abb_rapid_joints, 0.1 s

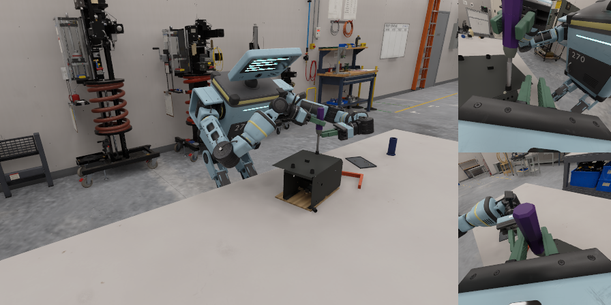R joints 91 15 -46 113 -134 67 21, 549 72 301, 54 76 -37, 82 -58 0, 27. L joints 98 40 -65 75 -27 88 -85, 513 134 226, -47 -87 -14, -88 47 0, 14. Torso joints 358. Base. Camera 1352 -924 624, -79 50 -35, 54 84 -4
T_ROB_R: MoveAbsJ [90.9,14.8,-46.5,113.1,-134.2,66.9,20.5], vmax, fine, tool0;
T_ROB_R: g_MoveTo 27.3;
T_ROB_L: MoveAbsJ [98.4,40.2,-65.3,74.8,-27.2,88.5,-84.9], vmax, fine, tool0;
T_ROB_L: g_MoveTo 14.4;
Set_torso [358.1];
Set_base [0.0,0.0,0.0];

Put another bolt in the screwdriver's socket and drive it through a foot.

T_ROB_R: MoveAbsJ [89.5,13.4,-44.7,113.1,-134.7,68.6,19.1], vmax, fine, tool0;
T_ROB_R: g_MoveTo 0.0;
Set_base [0.0,0.1,0.0];
